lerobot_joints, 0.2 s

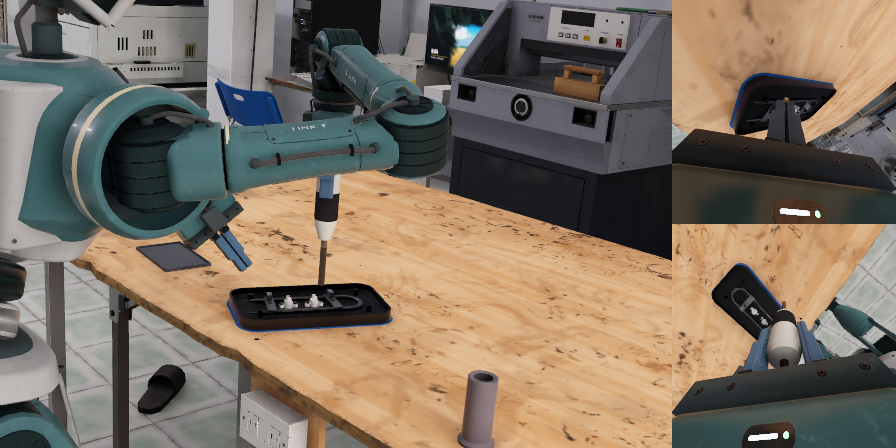R joints 99 35 -80 105 -79 103 -59, 425 -121 252, 0 1 -100, -77 -64 -1, 37. L joints 48 50 -70 129 41 -61 -26, 416 83 69, 46 -44 -77, 83 -10 55, 2. Torso joints 332. Base. Camera -485 -1133 592, 65 71 -28, 75 -66 6
{"right_j1.pos": 98.6, "right_j2.pos": 35.2, "right_j3.pos": -80.0, "right_j4.pos": 104.5, "right_j5.pos": -79.2, "right_j6.pos": 102.7, "right_j7.pos": -58.7, "right_grip.pos": 34, "left_j1.pos": 48.4, "left_j2.pos": 50.2, "left_j3.pos": -70.2, "left_j4.pos": 128.9, "left_j5.pos": 40.8, "left_j6.pos": -60.7, "left_j7.pos": -26.4, "left_grip.pos": 2, "t1.pos": 332.2, "forward.pos": 0.0, "left.pos": 0.0, "turn_left.pos": 0.0}

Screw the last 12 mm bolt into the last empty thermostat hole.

{"right_j1.pos": 98.7, "right_j2.pos": 35.2, "right_j3.pos": -79.9, "right_j4.pos": 104.4, "right_j5.pos": -79.0, "right_j6.pos": 102.8, "right_j7.pos": -58.7, "right_grip.pos": 0, "left_j1.pos": 50.0, "left_j2.pos": 47.5, "left_j3.pos": -75.5, "left_j4.pos": 129.0, "left_j5.pos": 32.7, "left_j6.pos": -56.5, "left_j7.pos": -40.4, "left_grip.pos": 2, "t1.pos": 332.3, "forward.pos": 0.0, "left.pos": -0.2, "turn_left.pos": 0.0}
